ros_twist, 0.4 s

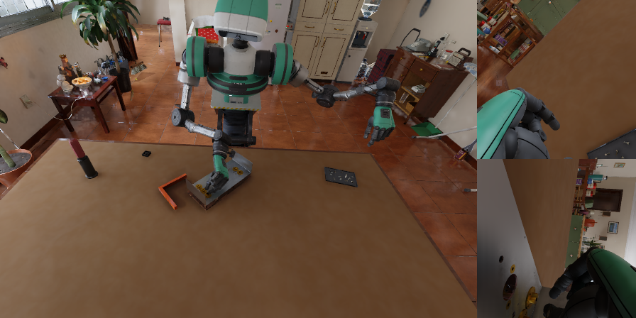R 593 -102 826, 52 -60 -61, 78 63 5, 0, tips 15 35 124, 16 58 125, 6 43 73, -10 40 65, -21 39 59. L 442 545 1002, 0 0 -100, -99 17 0, 23, tips 15 -20 125, 15 -73 125, 7 -44 75, -9 -40 66, -21 -39 60. Base. Camera 1155 -37 1515, -74 5 -68, 1 100 7

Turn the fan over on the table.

right_twist: {linear: {x: -0.001, y: -0.002, z: 0.008}, angular: {x: 0.00, y: 0.00, z: 0.00}}
right_gripper: {position: 0.006}
right_thumb: {thumb_x: 0.000, thumb_y: 0.000, thumb_z: 0.000}
right_index: {index_x: 0.000, index_y: 0.003, index_z: 0.000}
right_middle: {middle_x: 0.000, middle_y: 0.000, middle_z: 0.002}
right_ring: {ring_x: 0.000, ring_y: 0.000, ring_z: 0.000}
right_little: {little_x: 0.000, little_y: 0.000, little_z: 0.000}
left_twist: {linear: {x: 0.000, y: 0.000, z: 0.000}, angular: {x: 0.00, y: 0.00, z: 0.00}}
left_gripper: {position: 0.023}
left_thumb: {thumb_x: 0.000, thumb_y: 0.000, thumb_z: 0.000}
left_index: {index_x: 0.000, index_y: 0.000, index_z: 0.000}
left_middle: {middle_x: 0.000, middle_y: 0.000, middle_z: 0.000}
left_ring: {ring_x: 0.000, ring_y: 0.000, ring_z: 0.000}
left_little: {little_x: 0.000, little_y: 0.000, little_z: 0.000}
cmd_vel: {linear: {x: 0.000, y: 0.000}, angular: {z: 0.000}}
